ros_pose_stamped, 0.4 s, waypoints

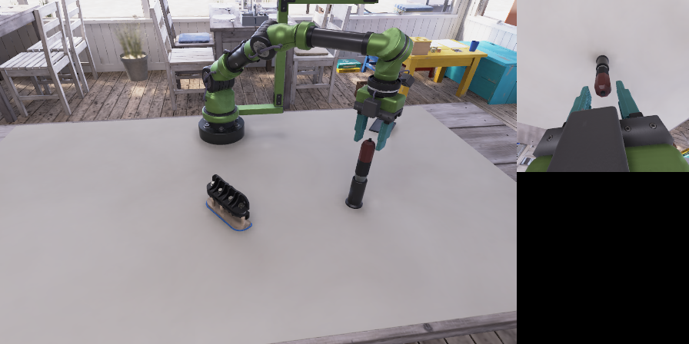R 438 351 208, 0 0 -100, -79 -61 0, 48. Camera 1067 -12 604, -80 11 -60, 13 99 1
pose: {position: {x: 0.4384, y: 0.3511, z: 0.2075}, orientation: {x: -0.897, y: 0.442, z: 0.001, w: 0.002}}
gripper: {position: 0.0481}

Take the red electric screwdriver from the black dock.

pose: {position: {x: 0.4386, y: 0.3507, z: 0.1423}, orientation: {x: -0.897, y: 0.442, z: 0.002, w: 0.002}}
